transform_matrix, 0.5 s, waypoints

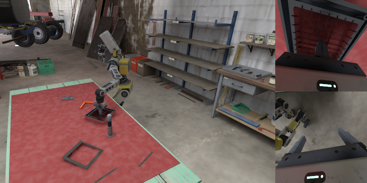R 300 -340 239, 0 0 -100, 71 -71 0, 110. L 54 751 39, 1 -1 -100, -94 35 -1, 0. Base. Camera -336 2150 894, 4 -91 -40, -100 -6 3
right matrix: 0.706 0.708 0.000 0.300 0.708 -0.706 0.002 -0.340 0.002 -0.002 -1.000 0.239; gripper: 0.110
left matrix: -0.352 -0.936 0.007 0.054 -0.936 0.352 -0.005 0.751 0.002 -0.008 -1.000 0.039; gripper: 0.000
base: 0.000 0.000 0.000

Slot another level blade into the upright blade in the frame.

right matrix: 0.706 0.708 0.000 0.300 0.708 -0.706 0.001 -0.340 0.001 -0.001 -1.000 0.239
left matrix: -0.352 -0.936 -0.002 0.054 -0.936 0.352 -0.004 0.751 0.005 0.000 -1.000 0.035; gripper: 0.015
